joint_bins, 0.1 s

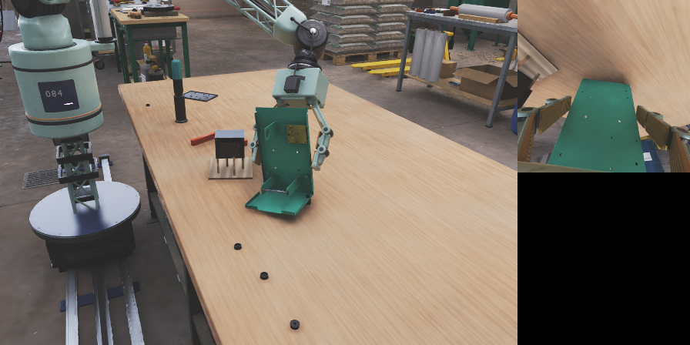R joints -39 76 44 -47 62 118, 1024 530 92, 49 -43 -76, 78 61 15, 153. Torso joints 155. Base. Camera 1834 119 538, -82 34 -46, 39 92 0

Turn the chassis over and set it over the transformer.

128 128 128 128 128 128 174 128 128 128 128
